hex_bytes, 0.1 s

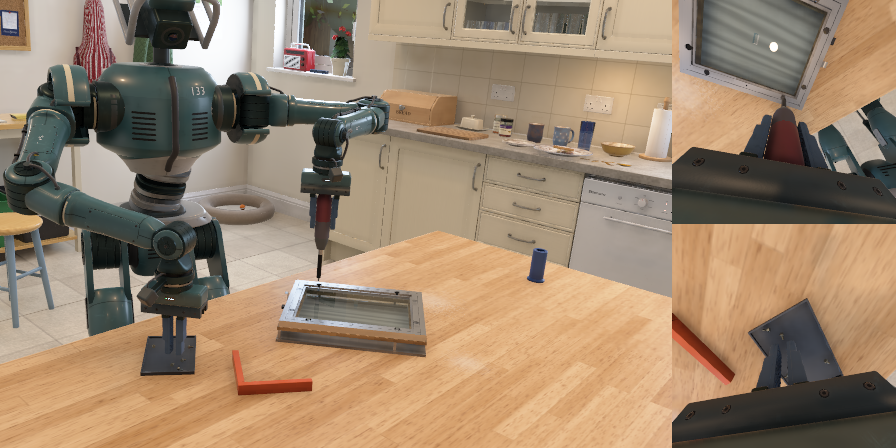R -260 577 1104, 0 100 0, -99 0 11, 10. L -1 415 1441, -1 100 0, -100 -1 -1, 35. Base. Camera 614, 2 28 96, 100 -7 0

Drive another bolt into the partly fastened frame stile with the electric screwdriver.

806803807800800800E90800800800800800800FE4800800800
